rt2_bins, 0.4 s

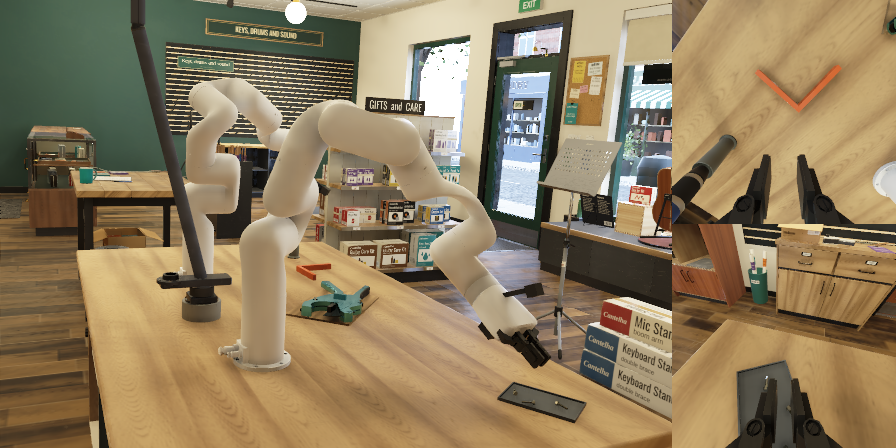R 503 -675 861, 18 -83 -53, -97 -25 6, 14. L 432 431 963, 0 0 -100, -69 -72 0, 26. Camera -349 -1552 1293, 42 89 -17, 91 -41 6

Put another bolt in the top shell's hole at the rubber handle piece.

0 149 110 90 119 116 128 216 128 128 128 128 128 128 180
